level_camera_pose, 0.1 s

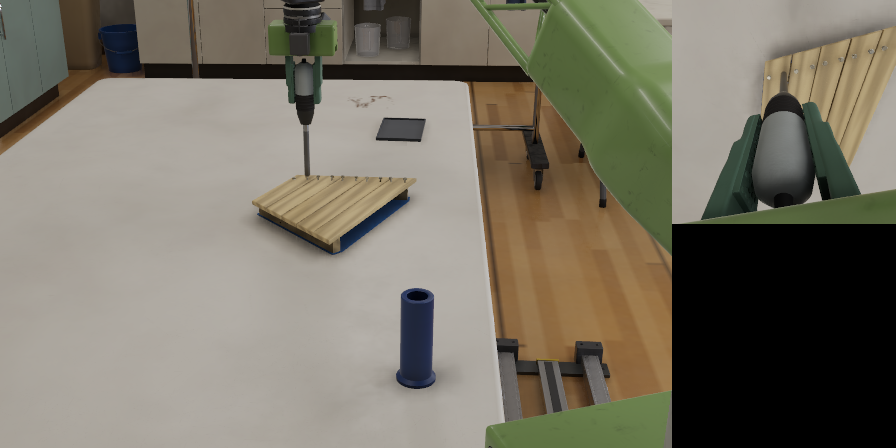R -62 447 1579, 0 100 0, 99 0 -13, 33. Base. Camera 1381, -1 39 92, 100 2 0
R485612645500600500599500487033 B500500500

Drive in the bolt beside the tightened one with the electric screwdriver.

R485614645500600500599500487023
